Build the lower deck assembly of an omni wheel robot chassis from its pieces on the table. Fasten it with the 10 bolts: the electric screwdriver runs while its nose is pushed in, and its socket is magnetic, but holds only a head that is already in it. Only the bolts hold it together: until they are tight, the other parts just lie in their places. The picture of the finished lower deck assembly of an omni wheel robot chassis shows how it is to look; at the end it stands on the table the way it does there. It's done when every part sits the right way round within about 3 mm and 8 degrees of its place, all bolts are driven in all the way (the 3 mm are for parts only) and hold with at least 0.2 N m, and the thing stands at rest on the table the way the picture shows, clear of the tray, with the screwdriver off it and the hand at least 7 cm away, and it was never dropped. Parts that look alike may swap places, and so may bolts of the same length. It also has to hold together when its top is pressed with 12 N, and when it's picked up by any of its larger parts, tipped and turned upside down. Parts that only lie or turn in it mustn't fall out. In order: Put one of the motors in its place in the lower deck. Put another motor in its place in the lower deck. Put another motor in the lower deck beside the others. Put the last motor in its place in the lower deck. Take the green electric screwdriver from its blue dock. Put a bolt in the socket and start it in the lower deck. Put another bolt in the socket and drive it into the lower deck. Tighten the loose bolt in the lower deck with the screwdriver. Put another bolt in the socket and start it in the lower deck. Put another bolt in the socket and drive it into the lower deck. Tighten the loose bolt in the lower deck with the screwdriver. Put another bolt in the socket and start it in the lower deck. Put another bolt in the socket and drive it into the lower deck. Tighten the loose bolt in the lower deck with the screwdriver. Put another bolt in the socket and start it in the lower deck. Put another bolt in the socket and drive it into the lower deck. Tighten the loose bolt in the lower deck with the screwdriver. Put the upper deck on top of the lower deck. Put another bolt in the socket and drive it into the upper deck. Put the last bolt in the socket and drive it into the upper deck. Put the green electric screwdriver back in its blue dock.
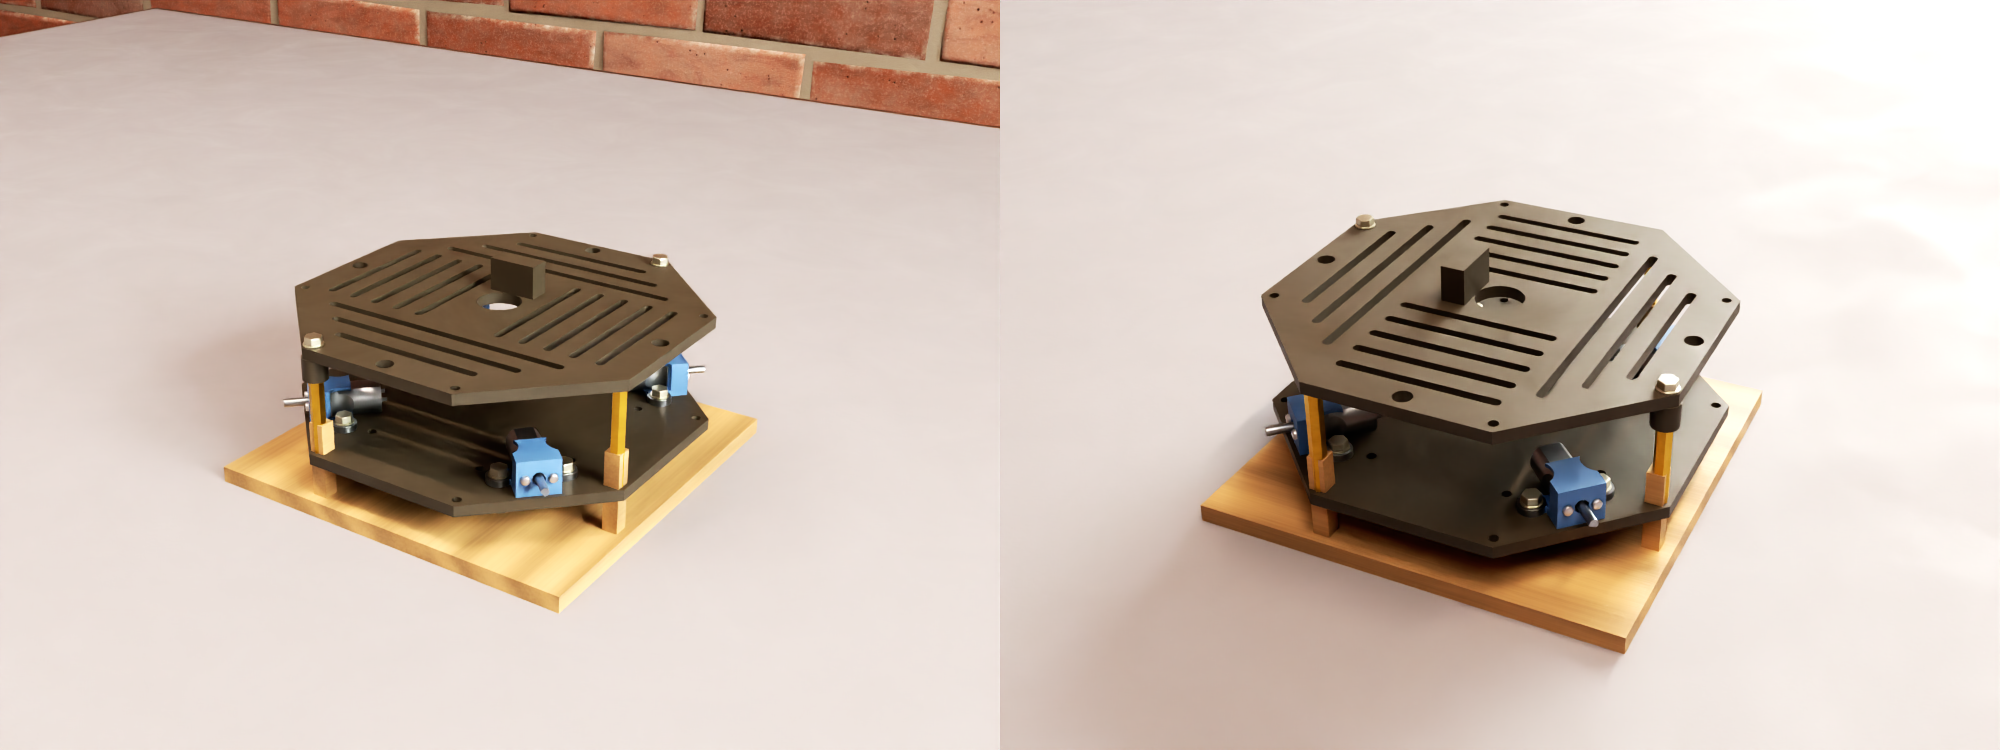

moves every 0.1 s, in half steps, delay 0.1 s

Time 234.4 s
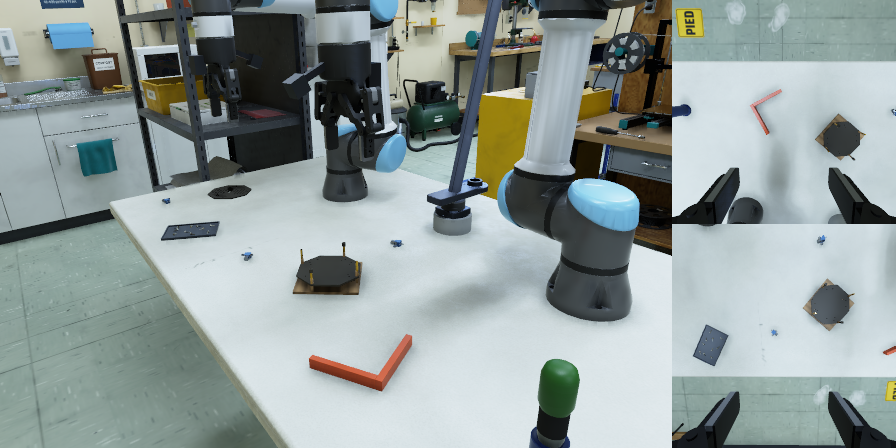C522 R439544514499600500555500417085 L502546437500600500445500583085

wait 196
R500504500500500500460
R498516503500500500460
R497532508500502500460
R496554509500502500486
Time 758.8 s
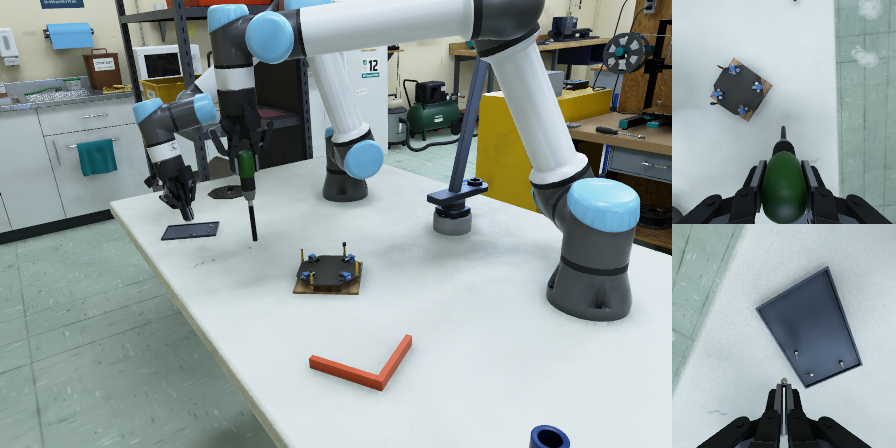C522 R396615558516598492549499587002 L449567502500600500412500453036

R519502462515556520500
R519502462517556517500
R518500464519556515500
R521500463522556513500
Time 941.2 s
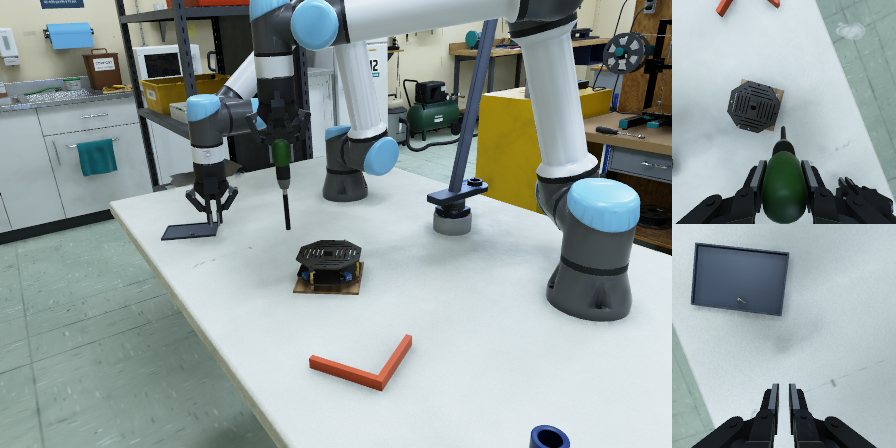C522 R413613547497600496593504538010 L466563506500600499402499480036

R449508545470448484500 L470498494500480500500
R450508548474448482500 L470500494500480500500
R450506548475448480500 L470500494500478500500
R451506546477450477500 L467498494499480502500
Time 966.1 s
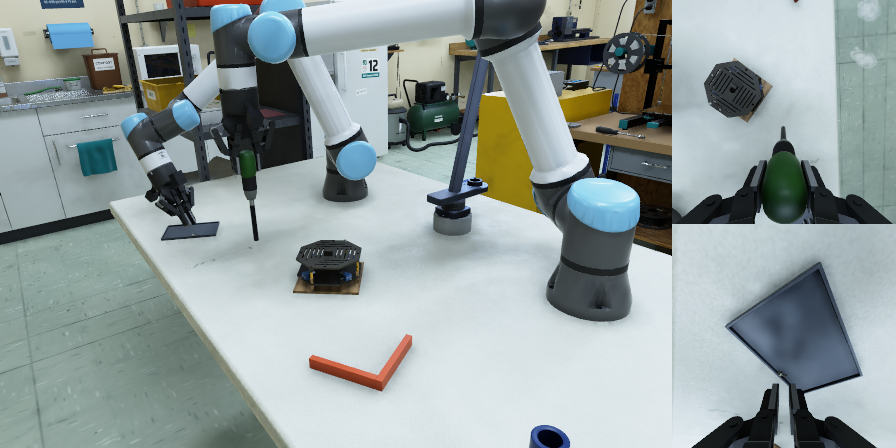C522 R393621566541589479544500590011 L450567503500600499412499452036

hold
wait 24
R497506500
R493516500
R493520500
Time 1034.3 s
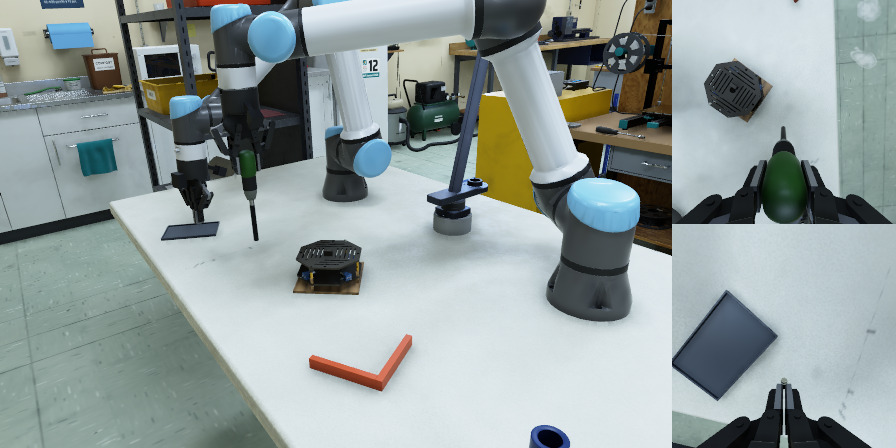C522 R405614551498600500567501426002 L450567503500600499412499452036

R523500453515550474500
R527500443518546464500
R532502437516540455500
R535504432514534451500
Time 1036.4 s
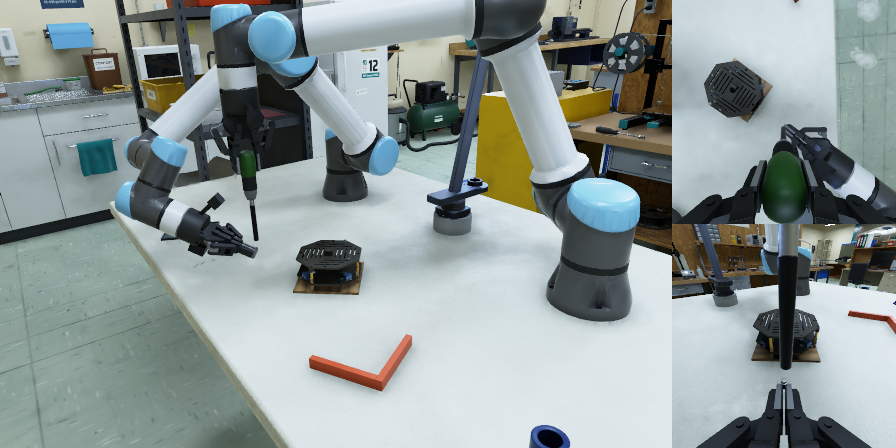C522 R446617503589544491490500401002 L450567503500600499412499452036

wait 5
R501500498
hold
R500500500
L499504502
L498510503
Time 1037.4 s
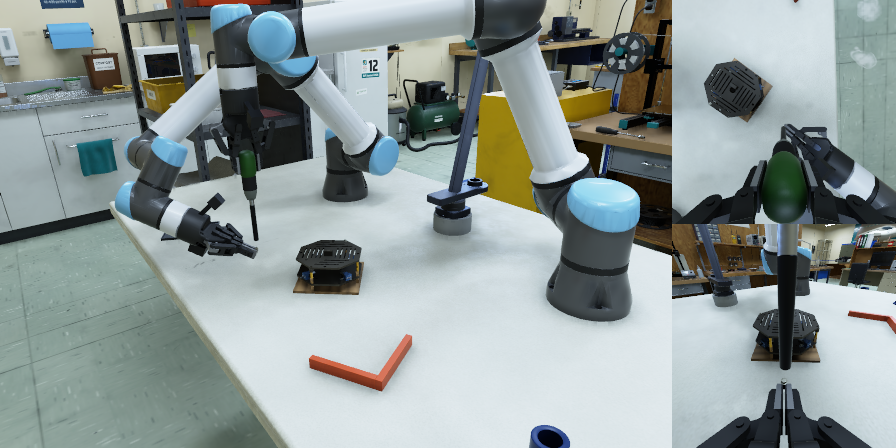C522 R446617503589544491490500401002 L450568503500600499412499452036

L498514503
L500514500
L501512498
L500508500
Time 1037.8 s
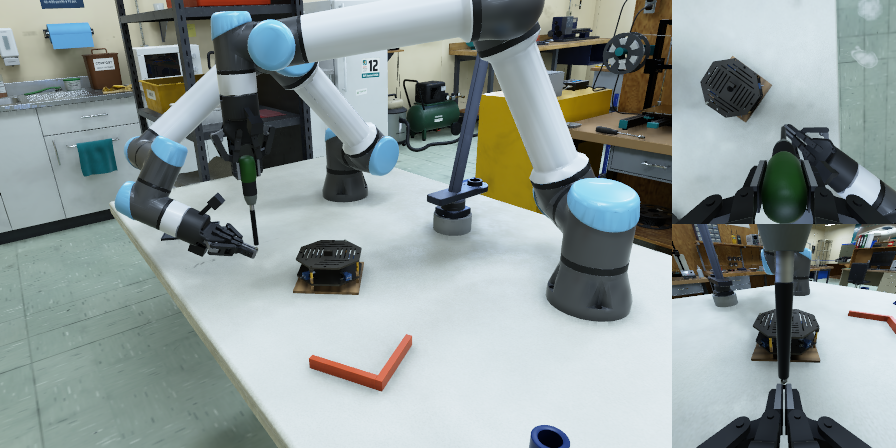C522 R446617503589544491490500401002 L450571503500600499412499452036

L500504500
L500502500
L500502500
L500502500500504500500
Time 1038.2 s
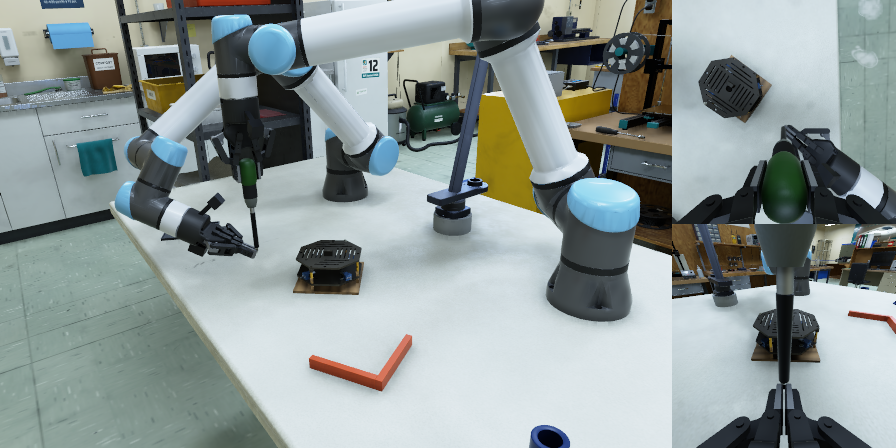C522 R446617503589544491490500401002 L450572503500600499412499452036

L500502500500520500500
L500502500500536500500
L500502500500544500500
L500500500500544500500
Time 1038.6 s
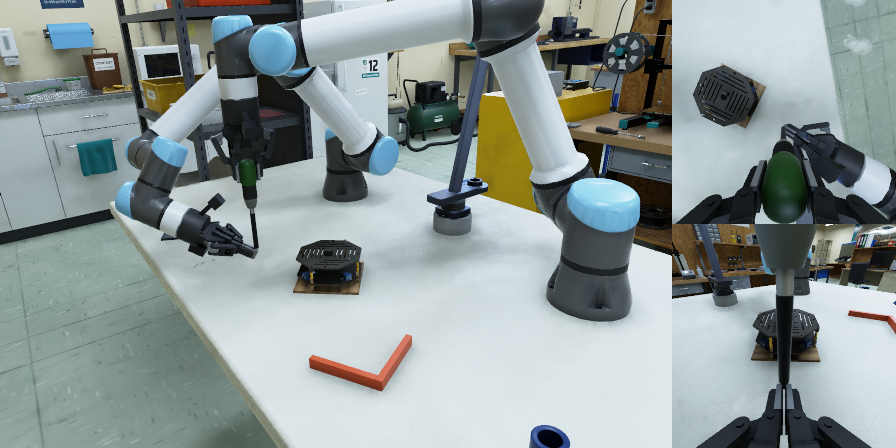C522 R446617503589545491490500401002 L450572503499600499403499475036

L500500500500544500500
L500500500500546500500
L500500500500546500500
L500500500500544500500
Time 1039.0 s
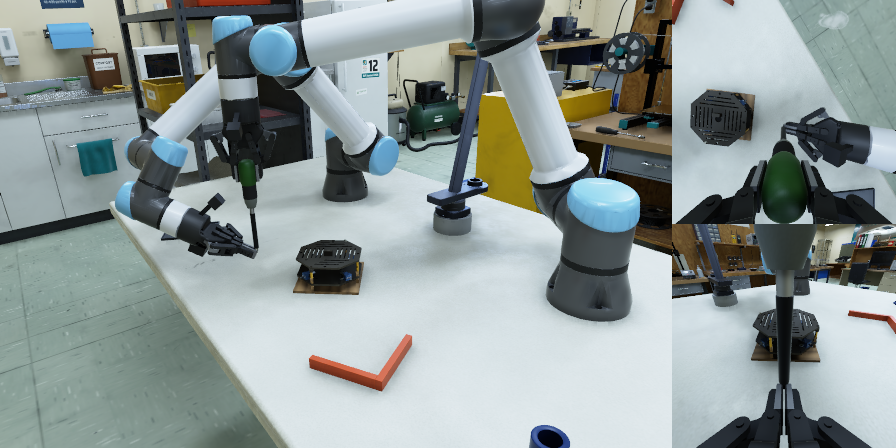C522 R446617503589544491490500401002 L450572503499600499400499509036

L500498500500544500500
L500498500500544500500
L500498500500544500500
L500498500500544500500
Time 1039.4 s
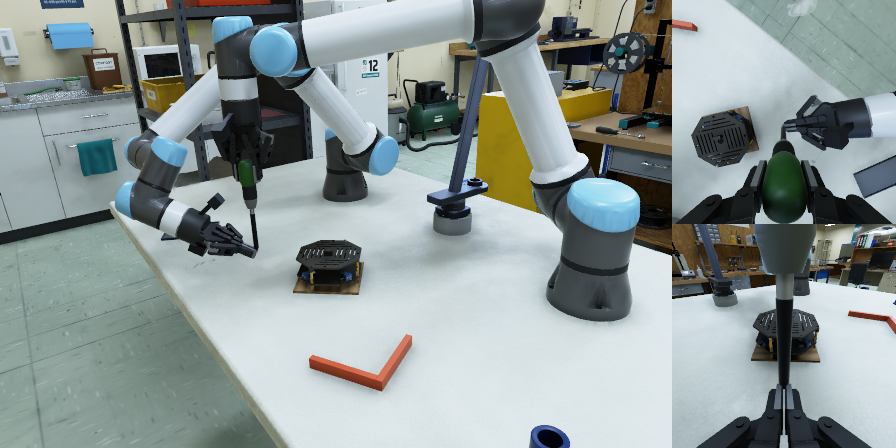C522 R446617503589544491490500401002 L450572503499600500409499542036

L500498500500544500500
L500500500500546500500
L500500500500546500500
L502498501500544500500
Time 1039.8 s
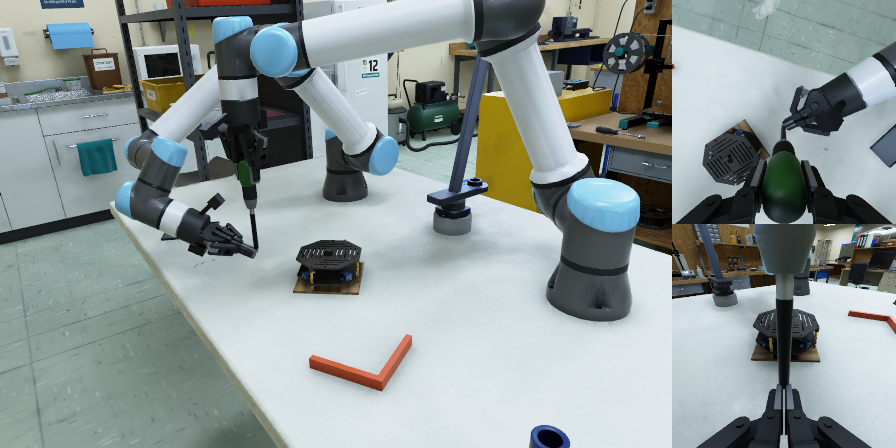C522 R446617503589544491490500401002 L450572503499600500430499571036

L501500498500544500500
L501500498501542498500
L500500500501524498500
L500500500500508500500
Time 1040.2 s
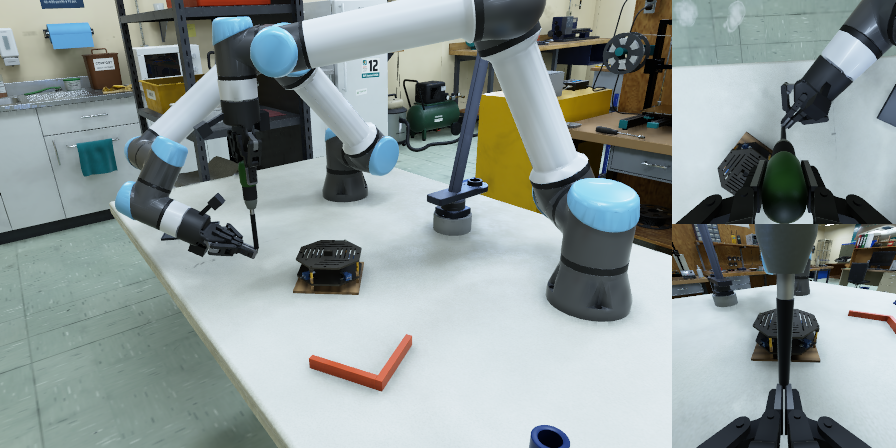C522 R446617503589544491490500401002 L450572503499600501452499588036

hold
L500500500
hold
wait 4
L500500500500496500500
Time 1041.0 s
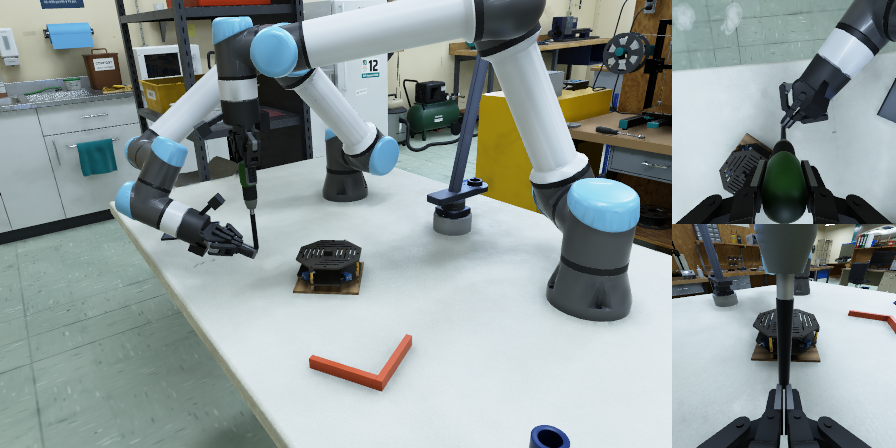C522 R446617503589544491490500401002 L450573503499600501452499588036

L500502500500492500500
L500502500500490500500
L500502500500492500500
L500502500500500500500
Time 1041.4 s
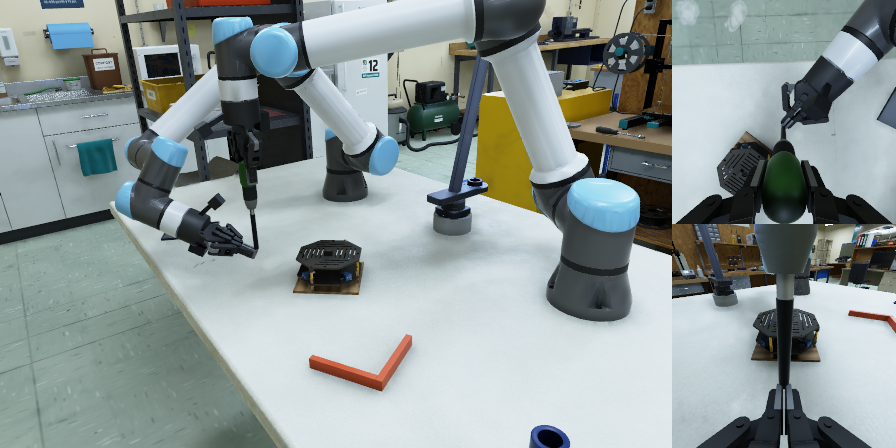C522 R446617503589545491490500401001 L450573503499600501447499585036

L500502500500506500500
hold
hold
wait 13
L503500500
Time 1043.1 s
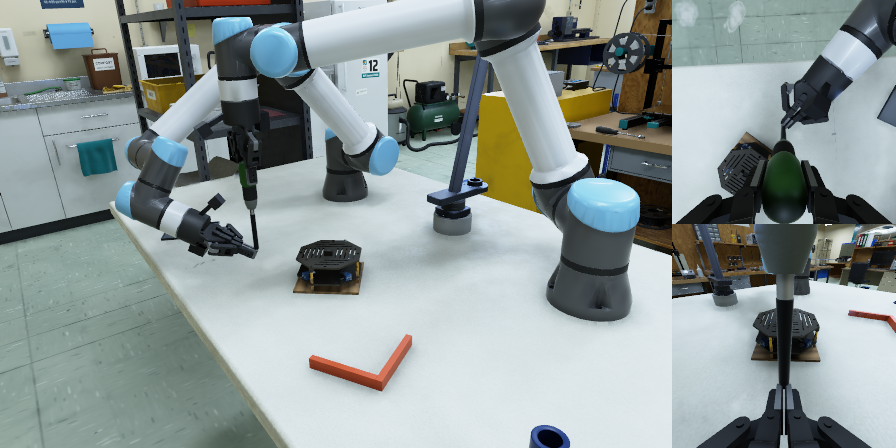C522 R446617503589545491490500401002 L450573503499600501449499586036

hold
L503500500
L501502498500492497500
L501502498500474497500
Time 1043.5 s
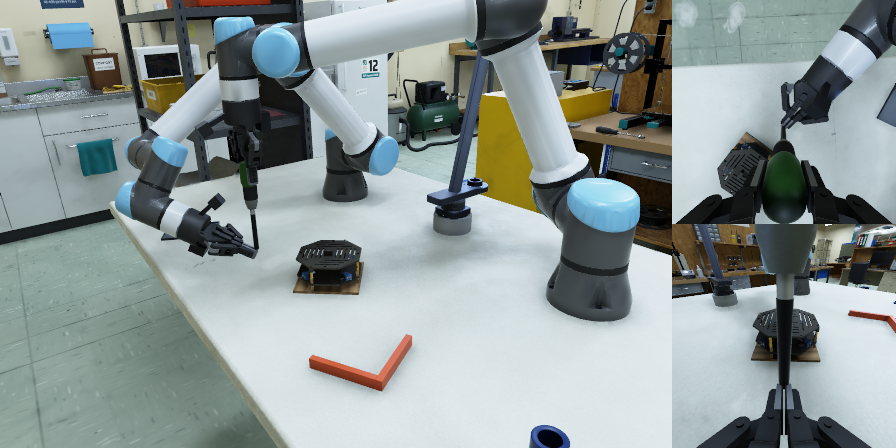C522 R446617503589545491490500401001 L450573503498600501447498585036

L503502500500458497500
L502500501500454497500
L500500500500454497500
L500502500500456497500
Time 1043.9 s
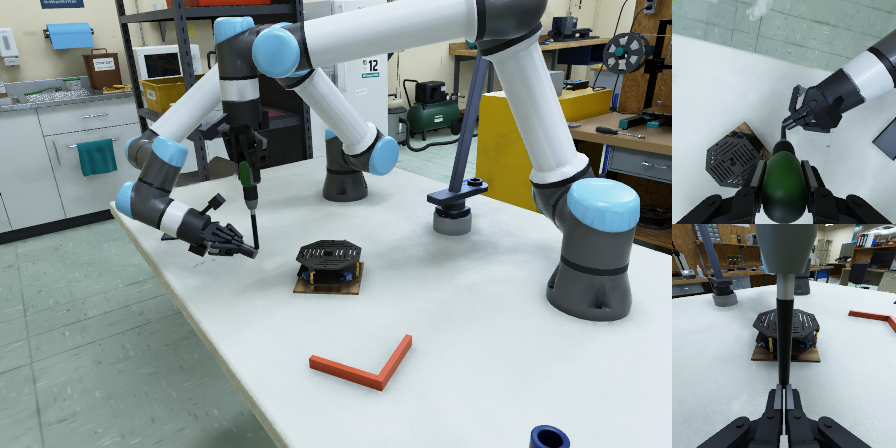C522 R446617503589545491490500401002 L450573503498600501422498563036

L503502500498456499500
L503502500498456499500
L500502500500454497500
L500502500500454497500
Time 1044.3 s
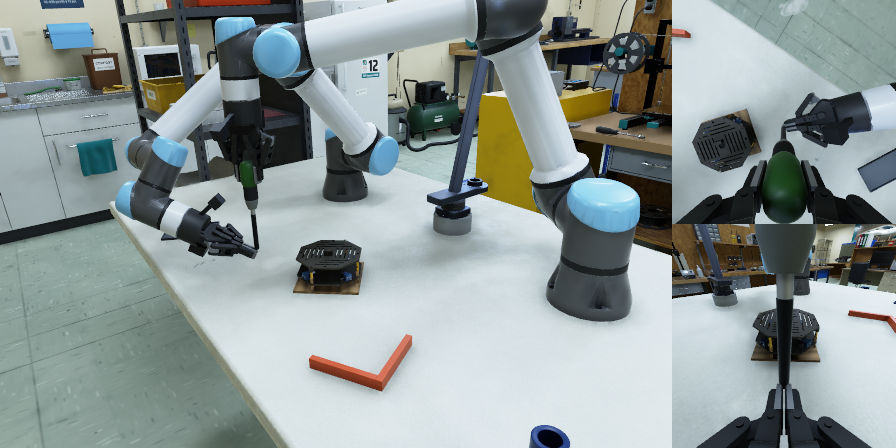C522 R446617503589545491490500401002 L450573503498600500405498533036

L502502501500456497500
L500502500500456497500
L500502500501456498500
L501502498500454500500
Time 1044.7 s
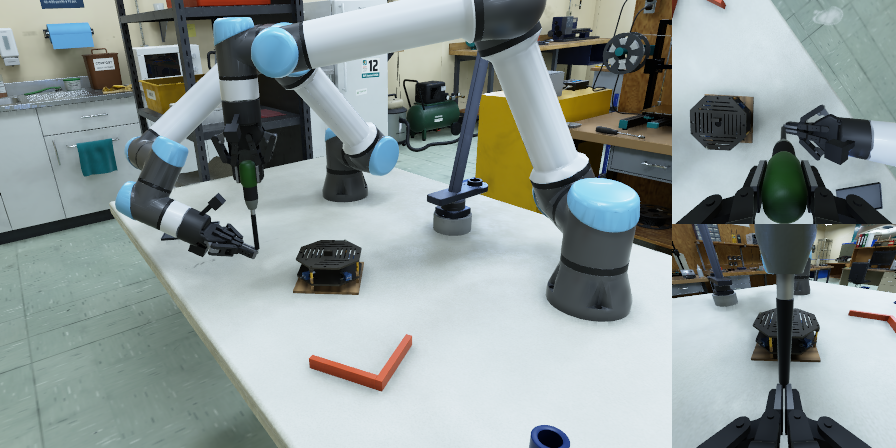C522 R446617503589545491490500401002 L450573503499600500400499498036

L502502501498454499500
L500502500500456497500
L500502500500456497500
L498500499500456500500
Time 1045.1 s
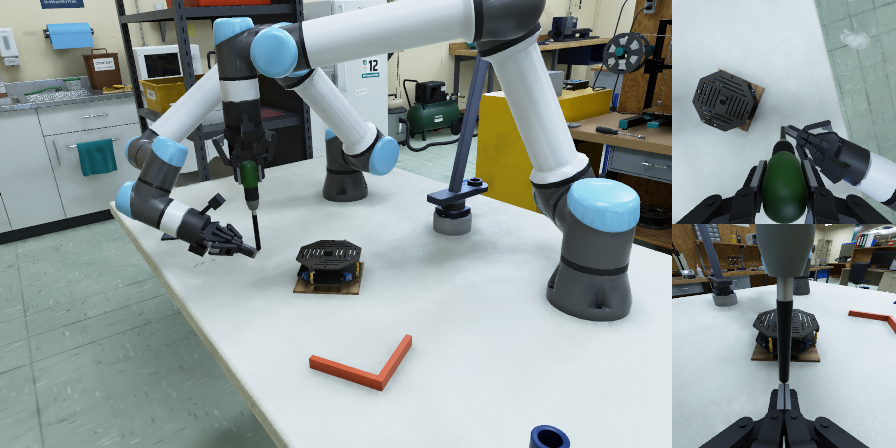C522 R446617503589545491490499401000 L450573503500600499407500464036

L500500500499464502500
hold
L500498500500506500500
hold
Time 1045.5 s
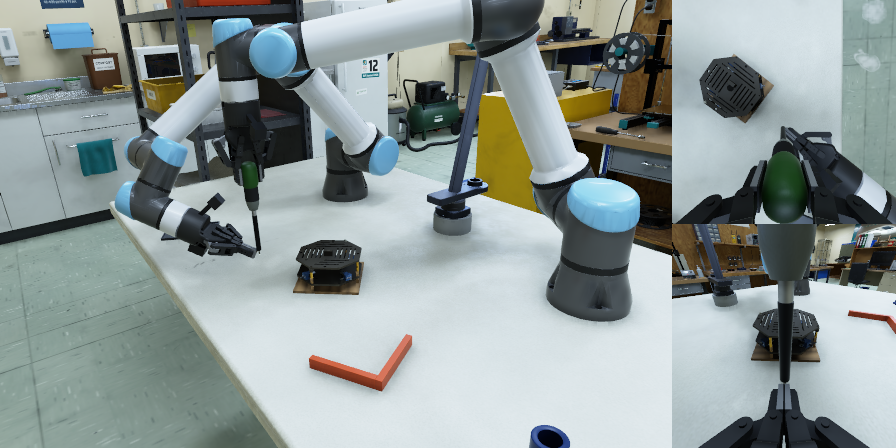C522 R446617503589544491490500401000 L451573503500600499412500452036

hold
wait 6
L500494500
L500490500
L500486500
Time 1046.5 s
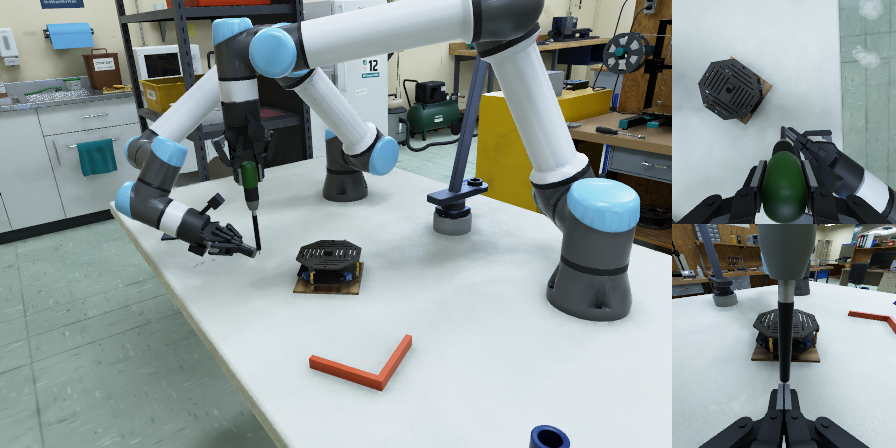C522 R446617503589544491490500401000 L451573503500600499412500453036

L500486500
hold
hold
hold
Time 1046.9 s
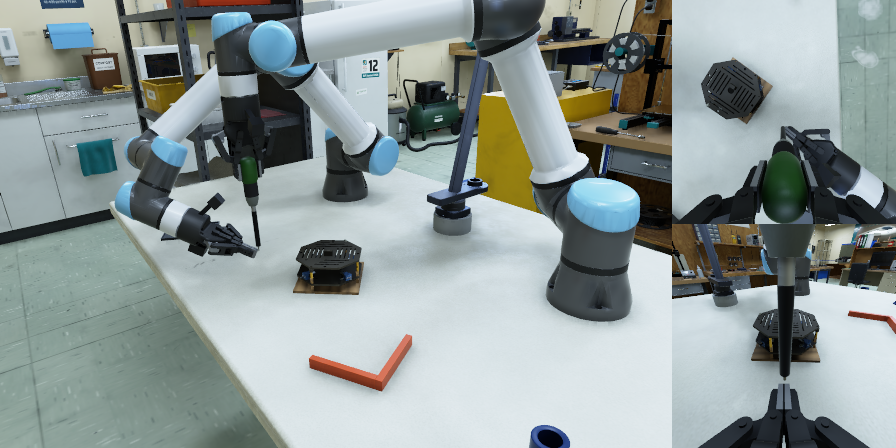C522 R446617503589544491490500401000 L451571503500600499412500453036

hold
hold
hold
hold
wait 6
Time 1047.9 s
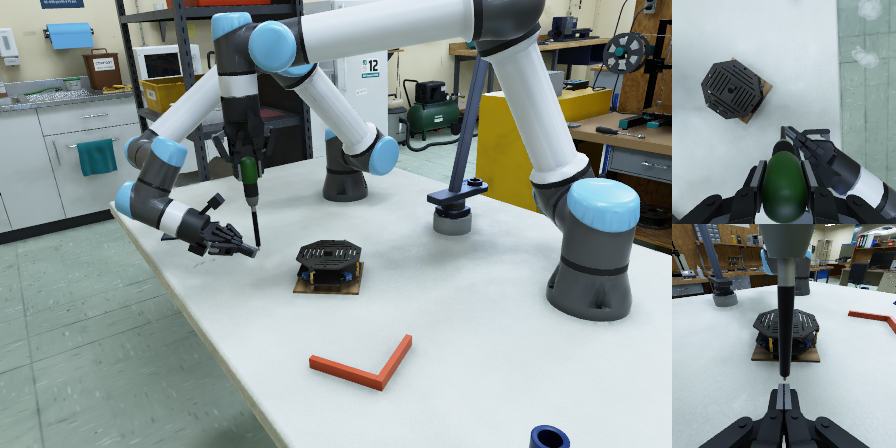C522 R446617503589544491490500401000 L451571503500600499412500453036

hold
hold
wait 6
R500500500500500500509
hold
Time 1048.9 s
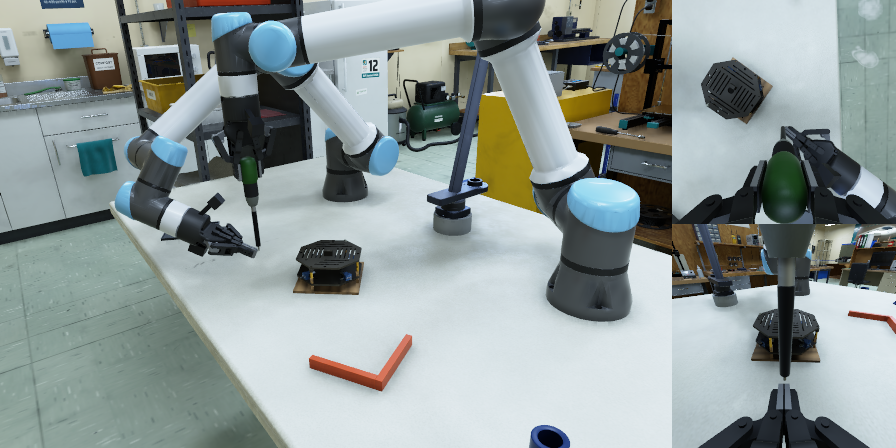C522 R446617503589544491490500401000 L451571503500600499412500453036

hold
hold
L500492500
L500482500
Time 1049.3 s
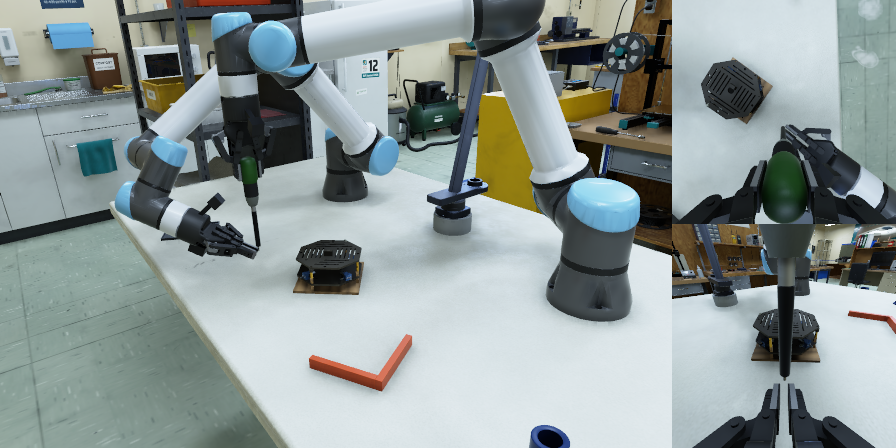C522 R446617503589544491490500401008 L451571503500600499412500453036

L501470498
L504464498500504500500
R497496500 L509468494500512500500
R489486502 L522484486500524500500
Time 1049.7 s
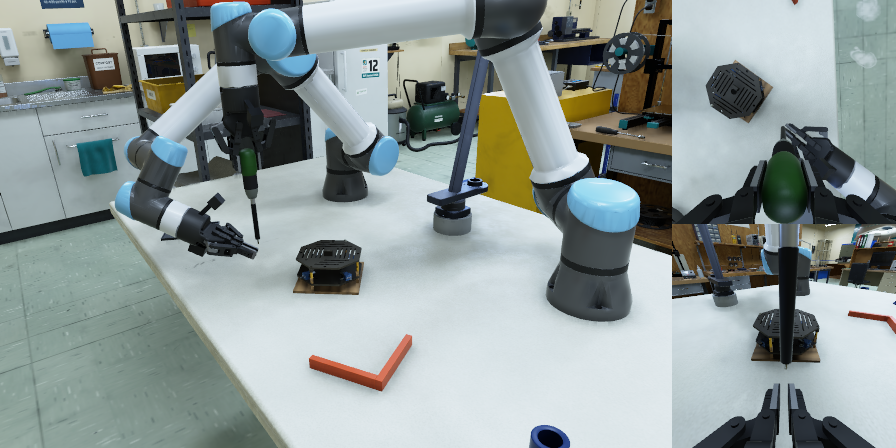C522 R446617503589544491490500401008 L451564502500600499411499455036

R487476501500498500500 L535498478500536500500
R496472495500494500500 L545502470500546500500
R518474488503486500500 L551502465500552500500
R544476479504476498500 L554504464500556500500
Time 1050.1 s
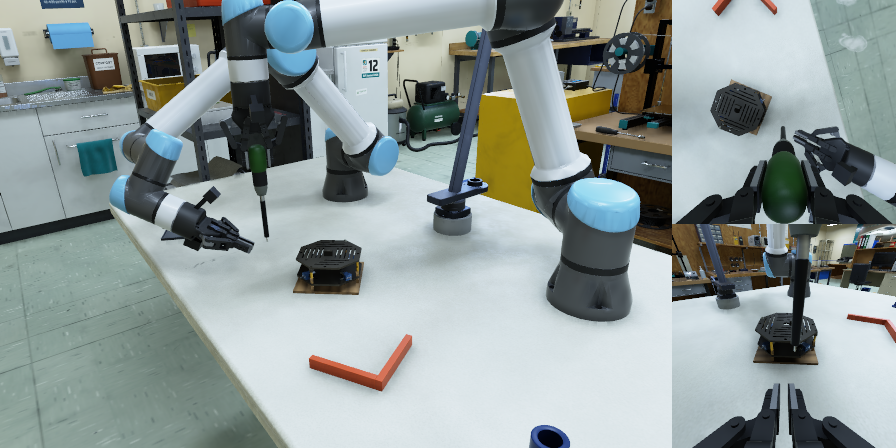C522 R445611503589545494493500400008 L459564497499600499401499484036

R567476471505468496500 L557502464500556500500
R581478468508466496500 L555502463500556500500
R585484476508470496500 L553502466500556497500
R586498492504480498500 L550504467499554497500
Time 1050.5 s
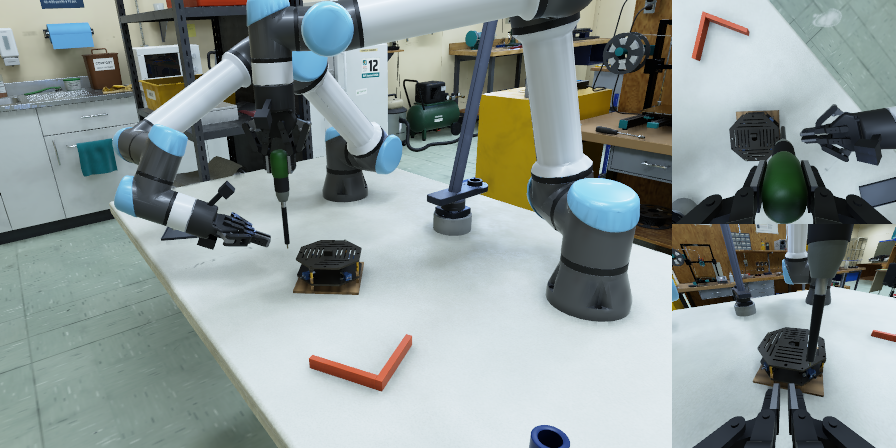C522 R460606497589543516516504401008 L472565489499600500404499527036

R581512505501490498500 L546504469500548500500
R567524512 L535510478500534500500
R548526511 L521516488498522499500
R530524506 L507522493
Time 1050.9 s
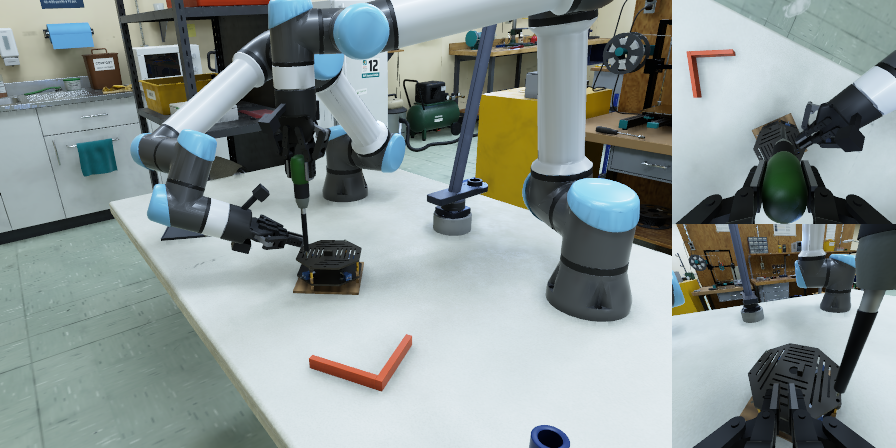C522 R476610498588541523523506403008 L481567483499600501417499556036

R515518503 L502520497500502500500
R506516502 L500512500
R502512501
hold
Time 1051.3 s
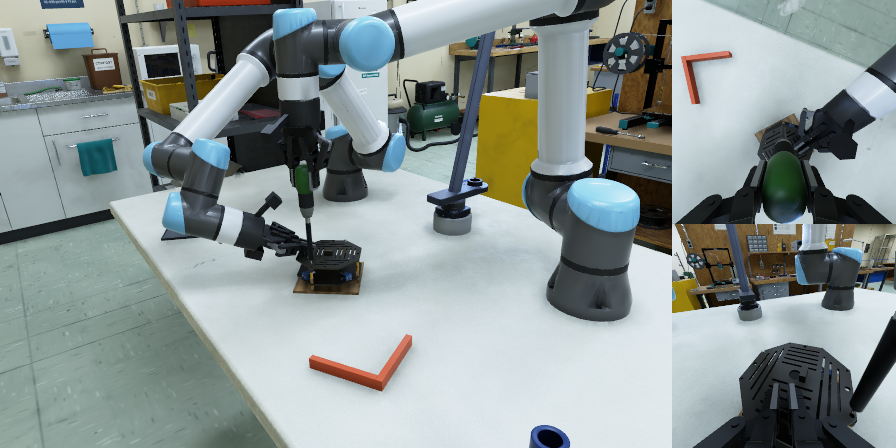C522 R479613499588541523522505403008 L481571483499600500419499558036

hold
hold
hold
hold
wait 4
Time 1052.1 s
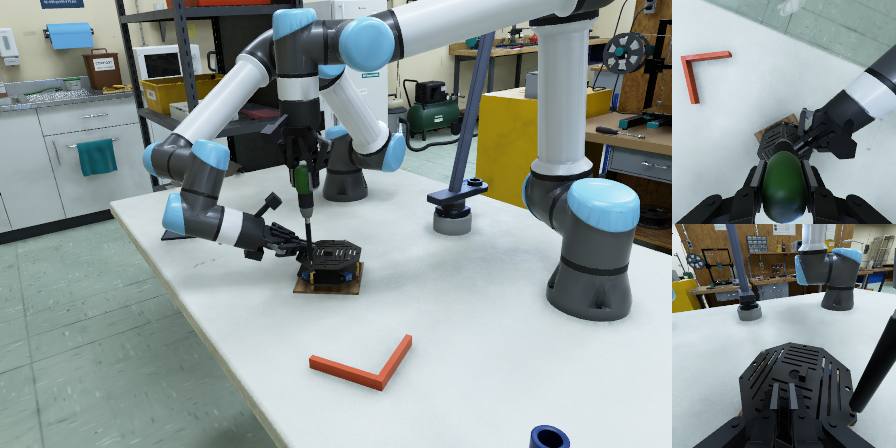C522 R479613499588541522522505403008 L481571483499600500419499558036

hold
hold
hold
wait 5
L500500497
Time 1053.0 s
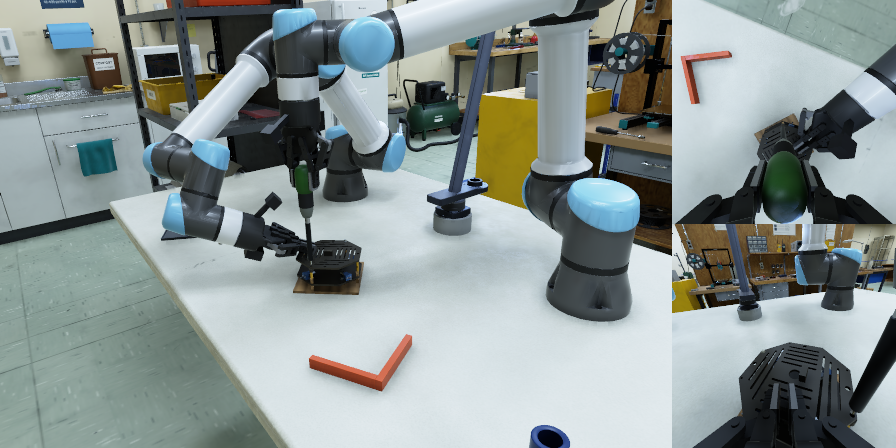C522 R479613499588541522522505403008 L481571483499600500419499558036

hold
L501502498
L500504500
L500504500
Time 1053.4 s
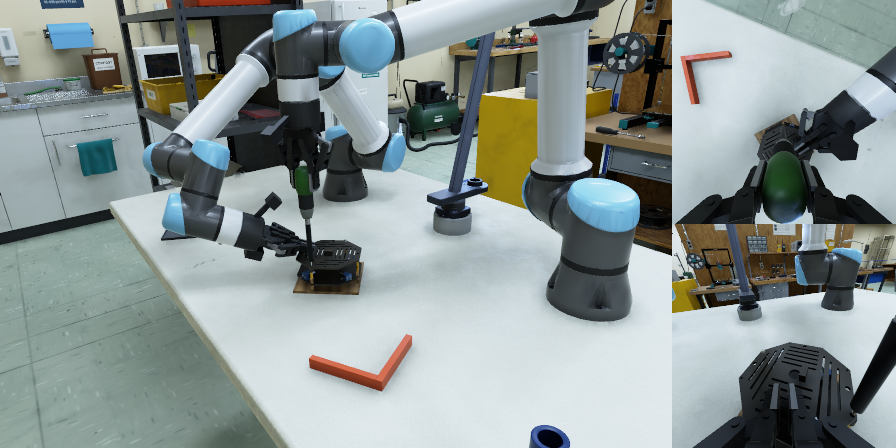C522 R479613499588541522522505403008 L481572482499600500419499558036

L500504500
hold
hold
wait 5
L500502500
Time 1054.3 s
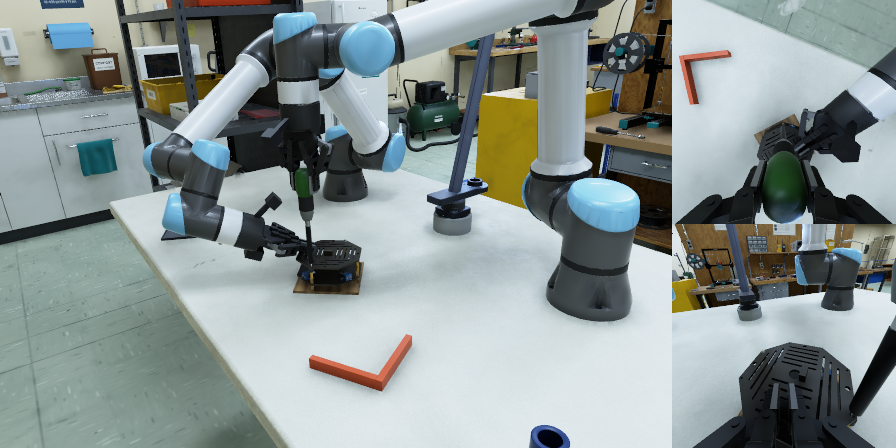C522 R479613499588541522522505403008 L481572482499600500419499558036

L500504500
L500504500
L500502500
hold
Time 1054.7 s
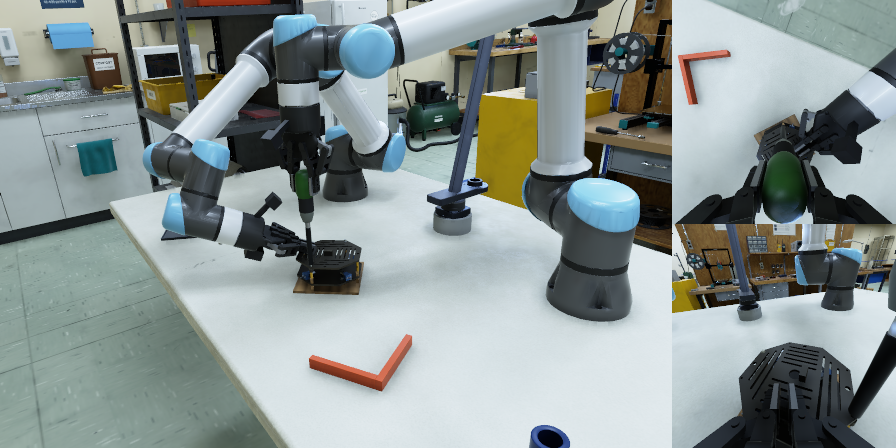C522 R479613499588541522522505403008 L481573482499600500419499558036

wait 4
L500502500
L500508500
L500512500
hold
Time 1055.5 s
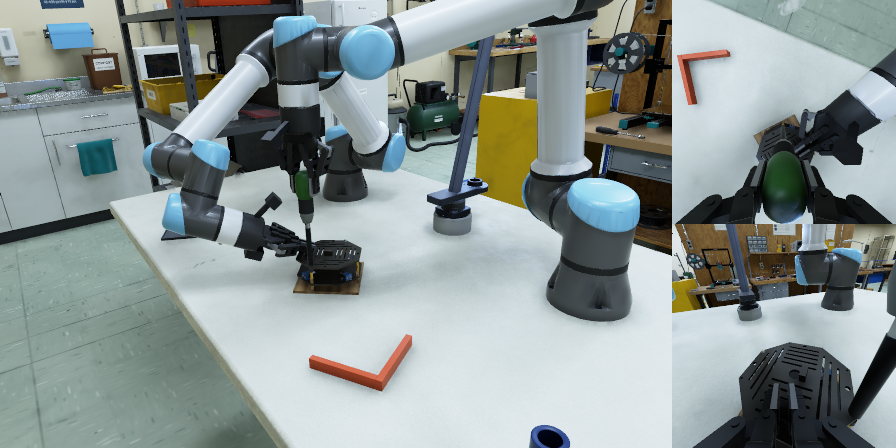C522 R479613499588541522522505403008 L481574482499600500419499558036

hold
hold
hold
hold
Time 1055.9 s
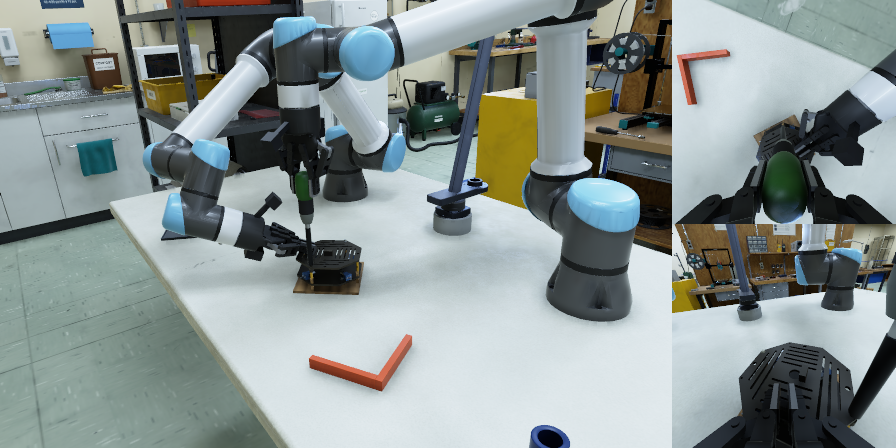C522 R479613499588541522522505403008 L481574482499600500419499558036

hold
hold
hold
hold
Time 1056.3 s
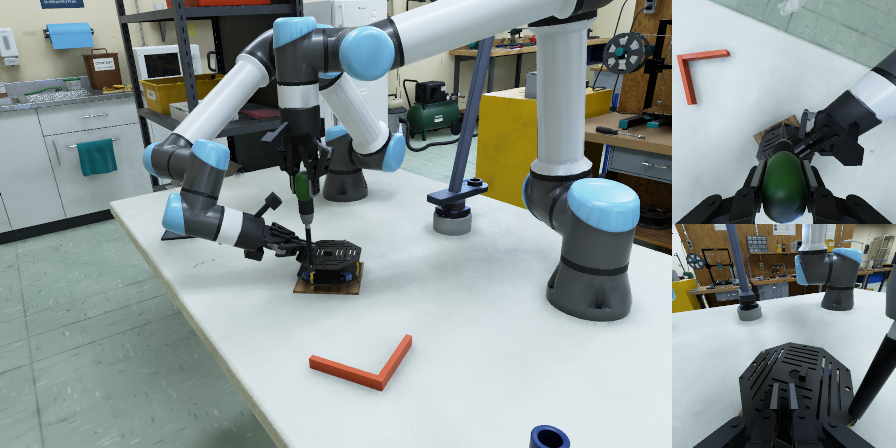C522 R479613499588541522522505403008 L481574482499600500419499558036

L502506501
L502500501
L502498501
L500500500
